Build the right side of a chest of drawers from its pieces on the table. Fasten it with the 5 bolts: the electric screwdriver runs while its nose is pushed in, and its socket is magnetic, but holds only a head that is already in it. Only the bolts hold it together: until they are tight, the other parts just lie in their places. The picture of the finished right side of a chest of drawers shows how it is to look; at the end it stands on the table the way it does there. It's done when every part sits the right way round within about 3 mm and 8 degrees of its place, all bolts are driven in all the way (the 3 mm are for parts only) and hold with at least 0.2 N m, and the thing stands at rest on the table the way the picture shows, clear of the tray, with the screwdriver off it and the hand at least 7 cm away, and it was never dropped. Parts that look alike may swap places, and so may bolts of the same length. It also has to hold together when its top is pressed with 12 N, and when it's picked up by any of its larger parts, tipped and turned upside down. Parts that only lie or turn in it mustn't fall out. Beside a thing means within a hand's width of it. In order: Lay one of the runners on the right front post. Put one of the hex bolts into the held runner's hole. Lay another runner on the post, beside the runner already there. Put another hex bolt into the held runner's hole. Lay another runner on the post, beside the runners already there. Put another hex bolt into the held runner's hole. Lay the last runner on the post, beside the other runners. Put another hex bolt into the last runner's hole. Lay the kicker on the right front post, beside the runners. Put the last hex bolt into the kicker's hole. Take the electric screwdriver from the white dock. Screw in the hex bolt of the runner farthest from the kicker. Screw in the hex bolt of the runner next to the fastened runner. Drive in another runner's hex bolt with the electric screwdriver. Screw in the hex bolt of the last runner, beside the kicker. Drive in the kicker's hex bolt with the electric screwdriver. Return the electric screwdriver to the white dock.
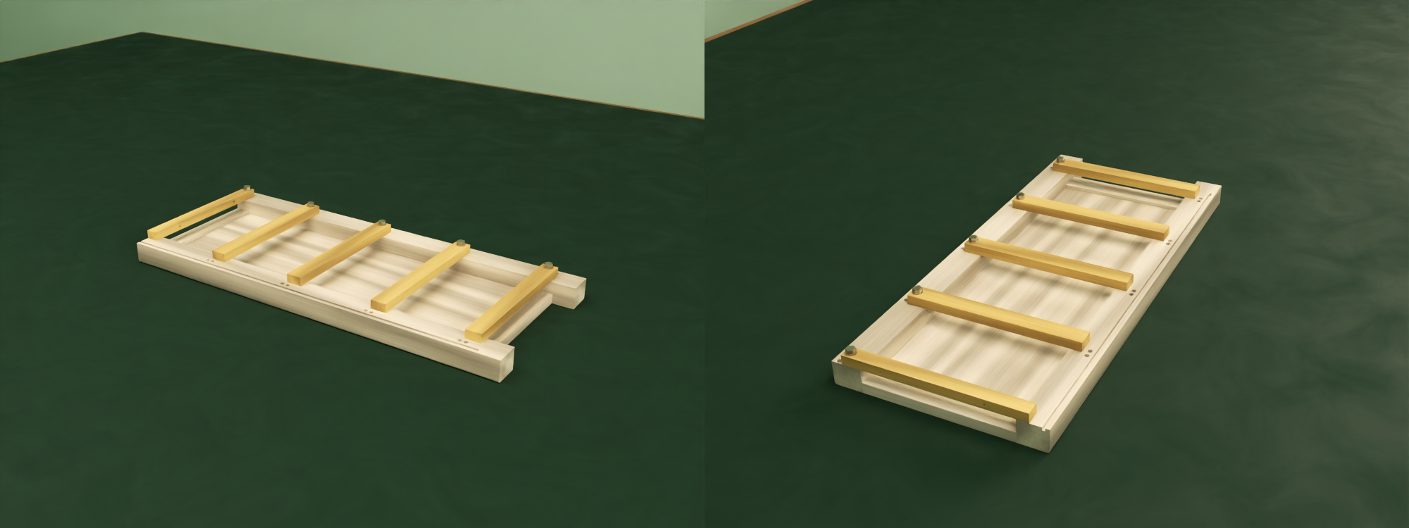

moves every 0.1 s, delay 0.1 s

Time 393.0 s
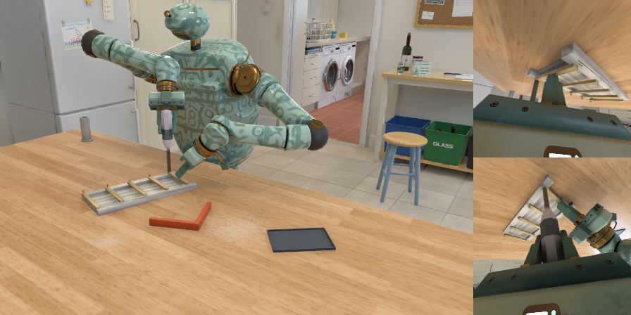C520 R446592563504585448600500507033e378528618 L454624554438574526463501407000e559589551

hold
hold
hold
hold
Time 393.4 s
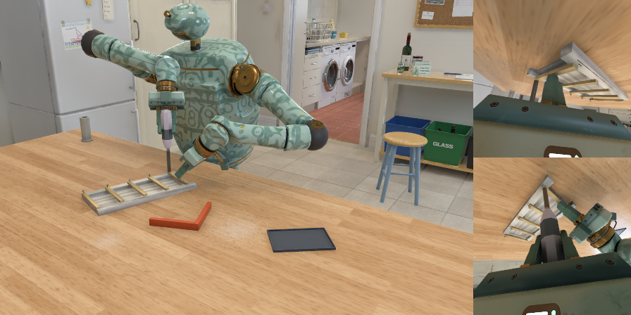C520 R446592563504585447600499506033e378528618 L454624554438574526462501407000e559589551

hold
hold
hold
hold
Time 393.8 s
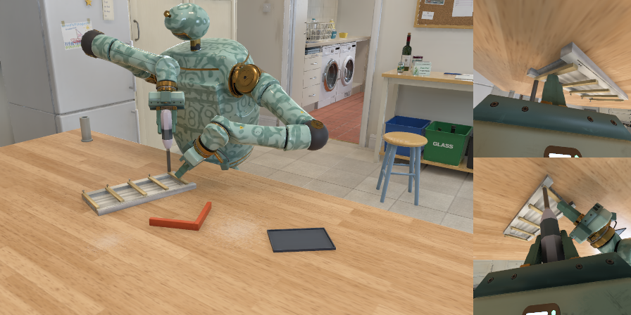C520 R446592563504585447600499506033e378528618 L454624554438574526462501407000e559589551

hold
hold
hold
hold
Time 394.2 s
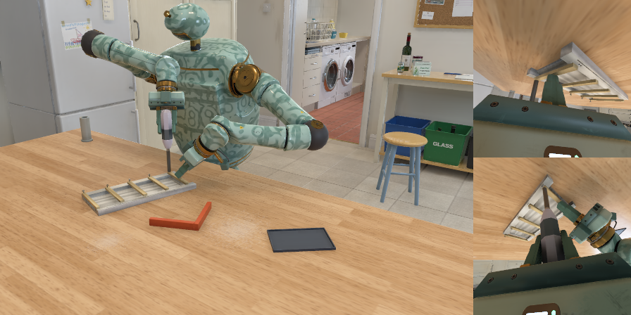C520 R446592563504585447600499506033e378528618 L454624554438574526462501407000e559589551

hold
hold
hold
hold
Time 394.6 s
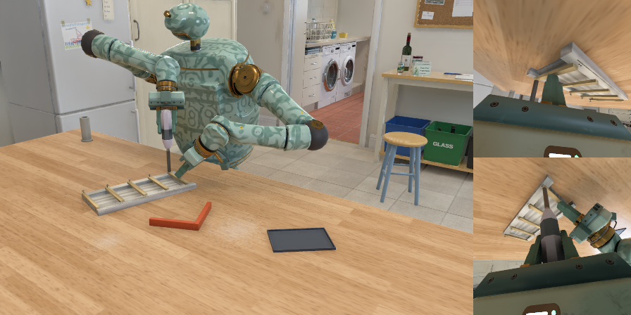C520 R446592563504585447600499506033e378528618 L454624554438574526462501407000e559589551

hold
hold
hold
hold
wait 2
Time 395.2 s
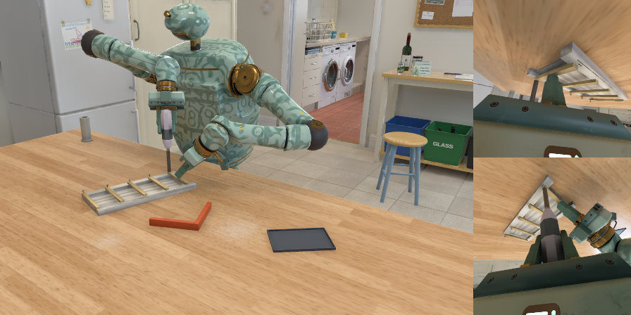C520 R446592563504585447600499506033e378528618 L454624554438574526462501407000e559589551

hold
hold
hold
hold
hold
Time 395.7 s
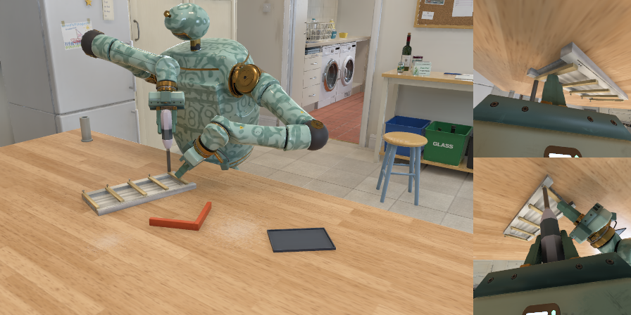C520 R446592563504585447600499506033e378528618 L454624554438574526462501407000e559589551

hold
hold
hold
hold
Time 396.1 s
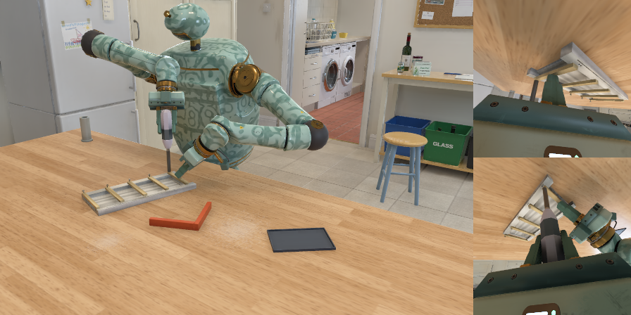C520 R446592563504585447600499506033e378528618 L454624554438574526462501407000e559589551

hold
hold
hold
hold
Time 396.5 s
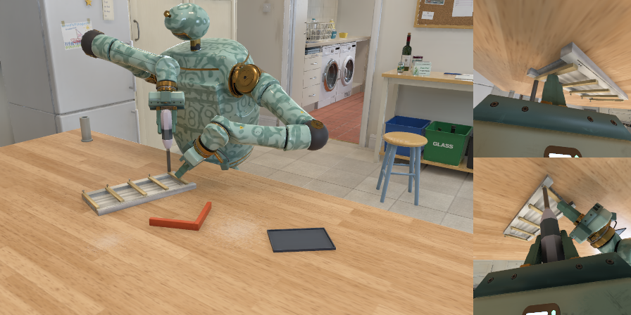C520 R446592563504585447600499506033e378528618 L454624554438574526462501407000e559589551

hold
R500502501
R500501501
R500499501
R500496501
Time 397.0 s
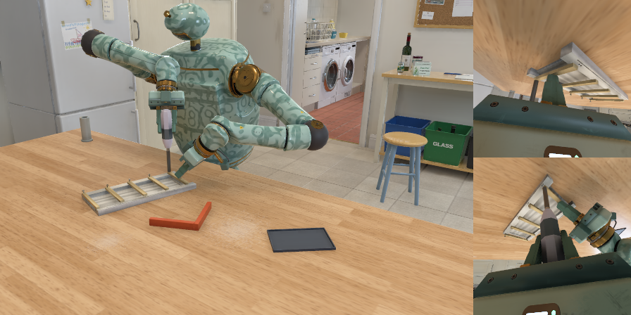C520 R446591563504585447600499506033e378527618 L454624554438574526462501407000e559589551

R500494501
R500491501
R500491501 L500501500
R500495500
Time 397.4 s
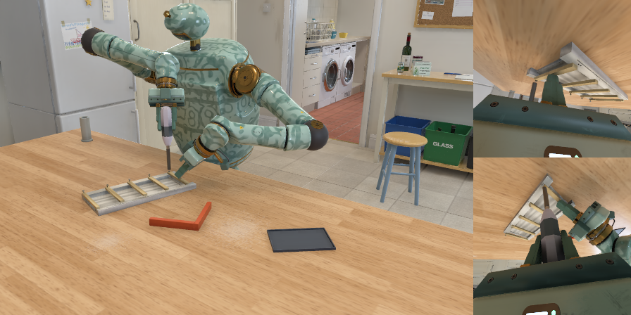C520 R446589563503586448600499506033e378526619 L454624554438574526462501407000e559589551

R500496499 L500499500
R499495499 L500497500
R497495498 L498493500
R493494495 L496490498
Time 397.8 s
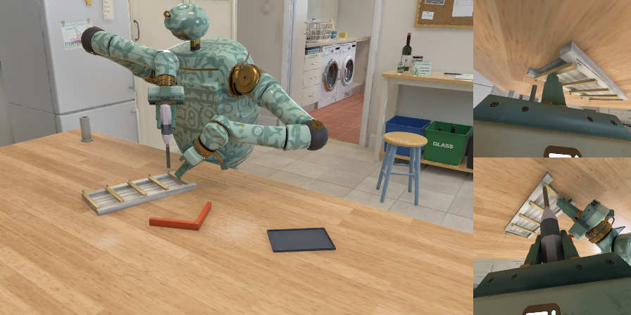C520 R445587562503586448600499506033e378525619 L454623554438575526463501407000e559589551

R488494489 L492489494
R485495485 L488490490
R482497483 L484493486
R480498482500501500500 L481495485
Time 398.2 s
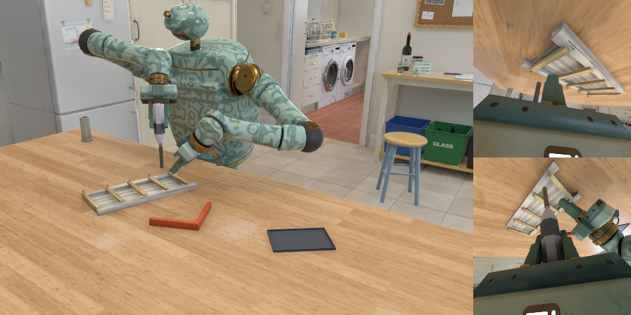C520 R440586557504586449600499506033e376527620 L449619550438575526462501407000e555589548

R482500484 L480498486
R486500487500500500500 L483500488
R491500492 L488500491
R496499497 L493501496
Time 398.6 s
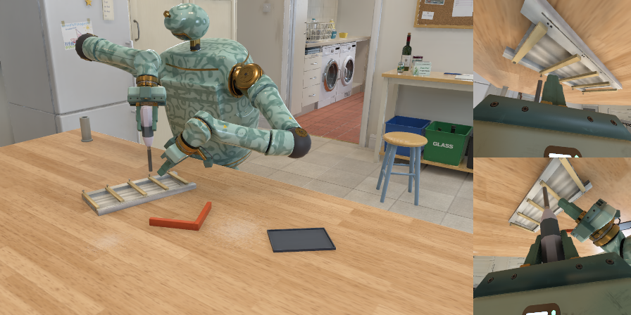C520 R432586550503586449600499505033e372531621 L441619544439575526462501407000e545593545

R499499500 L497501499
L499500500
hold
hold
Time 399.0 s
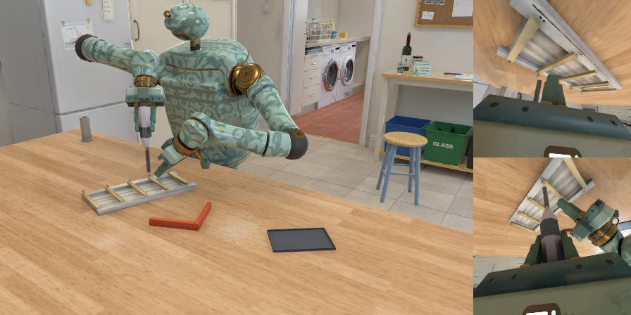C520 R431586549503586449600499505033e372531621 L440619543439575526462501407000e543594544

hold
hold
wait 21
L500501501
R500499502 L501505501
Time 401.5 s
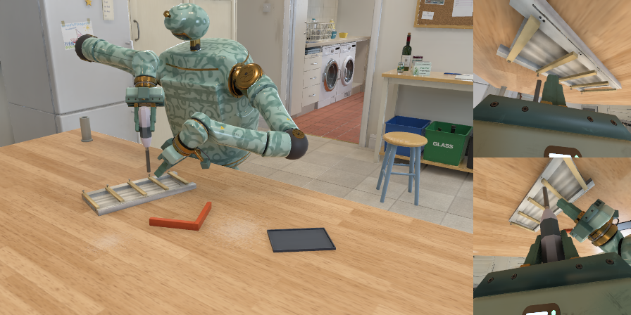C520 R431586550503586449600499505033e372531621 L440619543438575526462501407000e543594544

R500500503 L501508501
R501501503 L501509500
R501502503499500500500 L500508500
R501502504 L500506501
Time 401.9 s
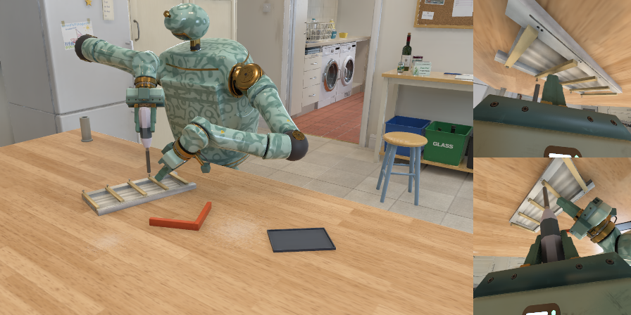C520 R432587550503586449600499505033e371531621 L440623543438575526462501407000e543595545

R500501503 L500503501
R500500502 L500502501
R500500501
R500501501
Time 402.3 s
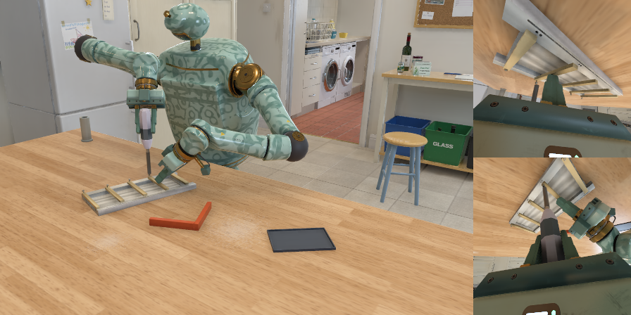C520 R432588551503585448600499505033e371532621 L440624544438574525463501407000e543596546

R500501501
R500501501
hold
hold
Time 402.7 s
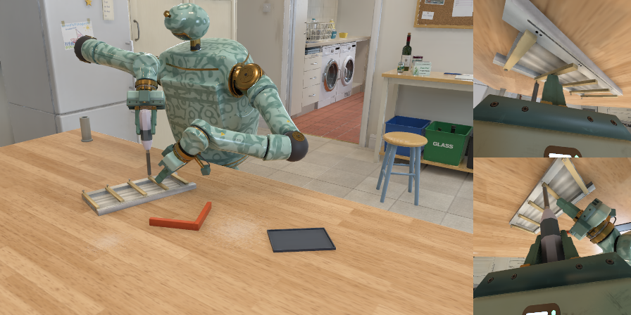C520 R432589551503585448600499505033e371532621 L440624544438574525463501407000e543596546

hold
hold
hold
hold
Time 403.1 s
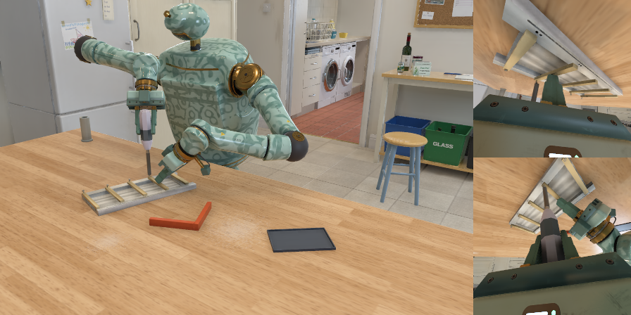C520 R432589551503585448600499505033e371532621 L440624544438574525463501407000e543596546

hold
hold
hold
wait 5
R501499501
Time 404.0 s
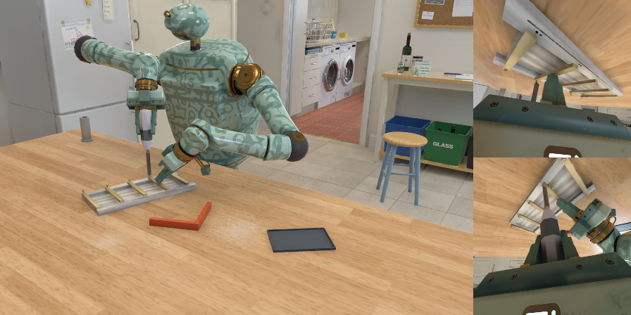C520 R432589551503585448600499505033e371532621 L440624544438574525463501407000e543596546

R502499502
R502499503
R501498503
R500499503
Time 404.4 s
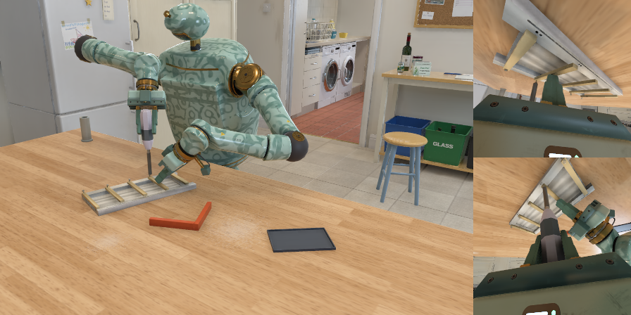C520 R432589552503585448600500505033e371532621 L440624544438574525463501407000e543596546

R499499503
R498499502500499500500
R497499501
R497500499
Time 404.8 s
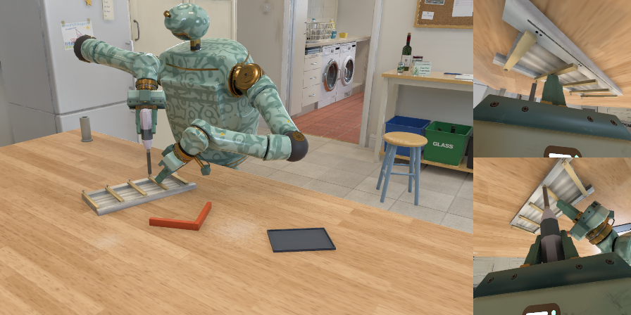C520 R431589553504585448600499506033e370532622 L440624544438574525463501407000e543596546

R498500498
R500500498
R502500498
R503499499
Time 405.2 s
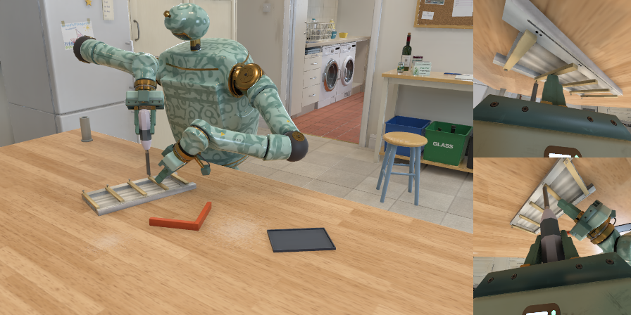C520 R431589552504585448600499506033e370533622 L440624544438574525463501407000e543596546

R503499500
R502499502
R501499503
R499499503
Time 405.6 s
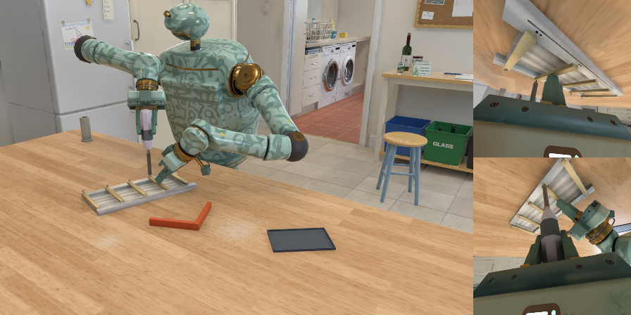C520 R432589552504585448600500506033e371532621 L440624544438574526463501407000e543596546

R498498502
R498498501
R498499500
hold
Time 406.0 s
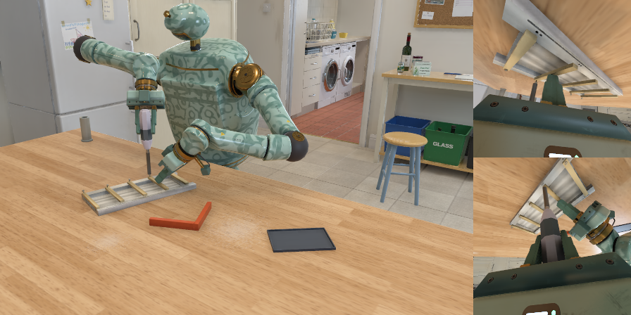C520 R431589553504585448600499506033e370532622 L440624544438574526462501407000e543596546

R500498499
R501498499
R502499500
R502499501
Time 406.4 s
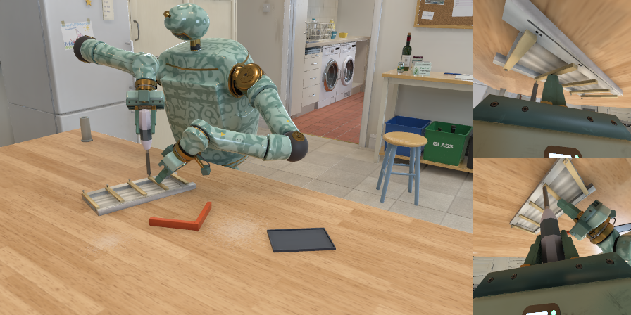C520 R431589552504585448600499506033e370532622 L440624544438574526462501407000e543596546

hold
hold
R500499502
hold
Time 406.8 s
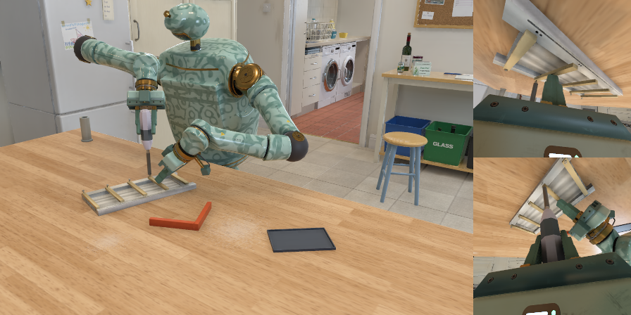C520 R432589552504585448600499506033e370532621 L440624544438574526462501407000e543596546

R499499501
R499499500
hold
hold
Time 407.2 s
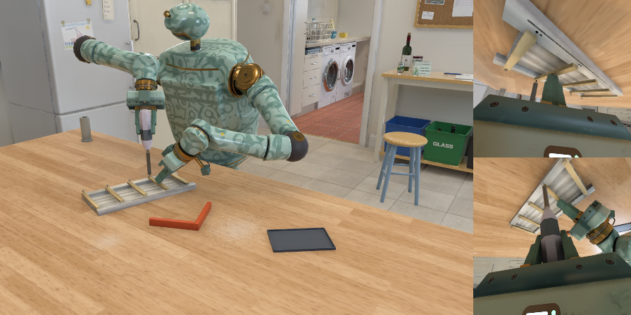C520 R431589552504585448600499506033e370533622 L440624544438574526462501407000e543596546

hold
hold
hold
hold
hold
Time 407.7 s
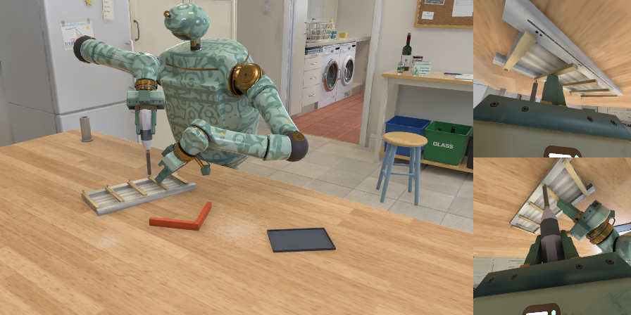C520 R431589552504585448600499506033e370533622 L440624544438574526463501407000e543596546

hold
hold
hold
hold
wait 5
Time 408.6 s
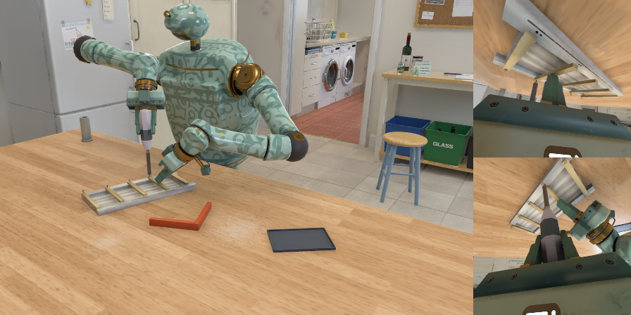C520 R431589552504585448600499506033e370533622 L440624544438574526463501407000e543596546

hold
hold
hold
R500500501
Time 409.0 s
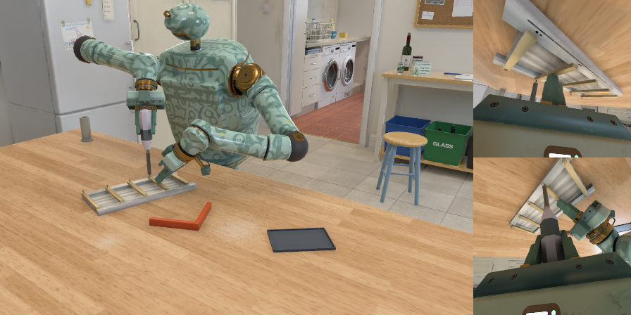C520 R431589552504585448600499506033e370533622 L440624544438574526463501407000e543596546

R500502501
R500503501
R500504500
hold
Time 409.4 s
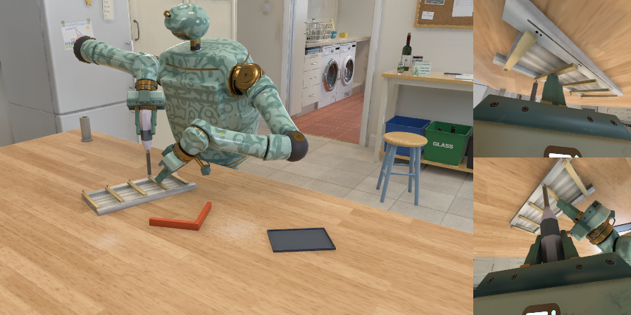C520 R431589552504585448600499506033e370533622 L440624544438574525463500407000e543596546

hold
R500503501
hold
R500503501
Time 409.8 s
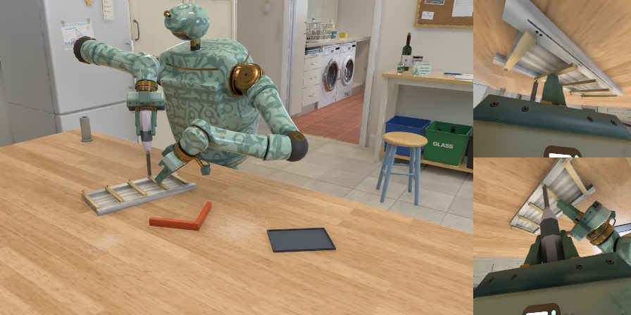C520 R431590552504585448600499506033e370533621 L440624544438574525463501407000e543596546

R500504500
hold
hold
hold
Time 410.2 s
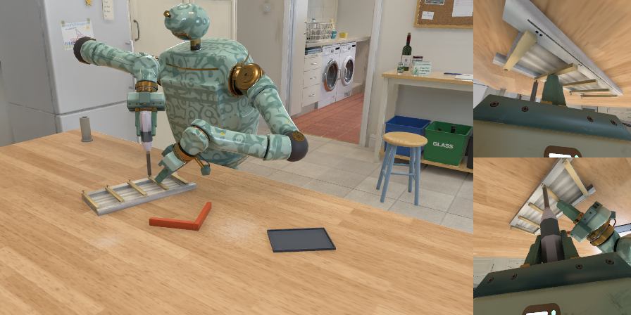C520 R431590552504585448600499506033e370533621 L440624544438574525463500407000e543596546

R499504501
hold
hold
hold
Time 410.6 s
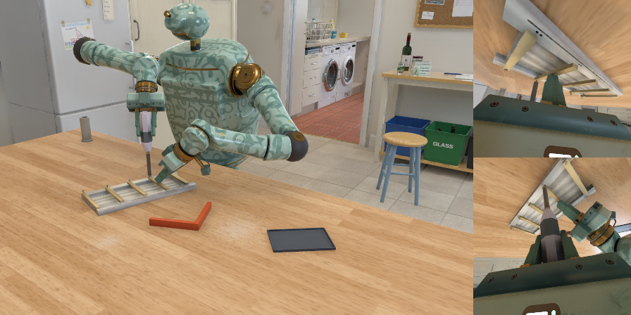C520 R431591552504585447600499506033e369534622 L440624544438574525463500407000e543596546

R500504500
hold
R500504500
hold
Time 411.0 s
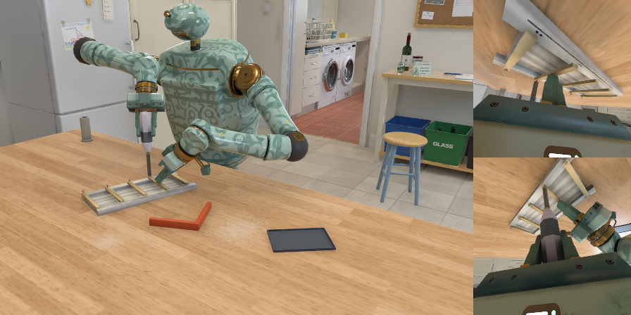C520 R431591552504585448600499506033e370534621 L440624544438574525463500407000e543596546

R500504501
hold
hold
R499504500
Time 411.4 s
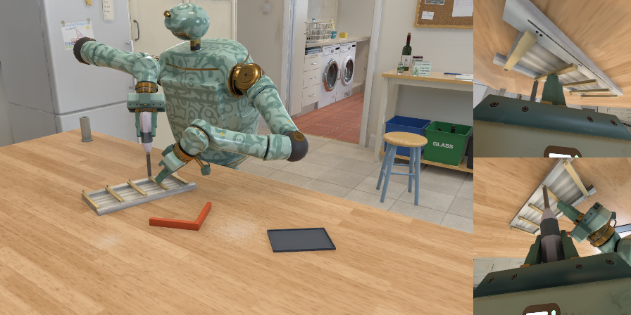C520 R431591552504585447600499506033e370534621 L440624544438574525463500407000e543596546

hold
R499504500
hold
hold
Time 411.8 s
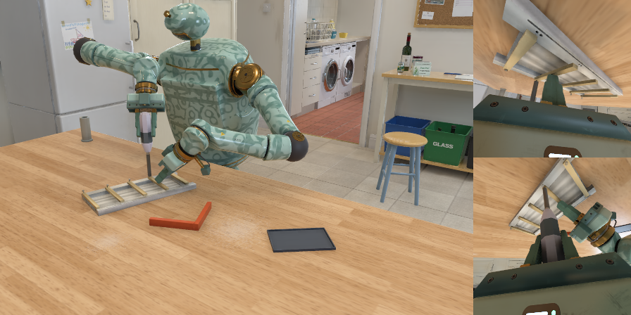C520 R431591552504585448600499506033e369534621 L440624544438574525463500407000e543596546

R500504500
hold
hold
hold
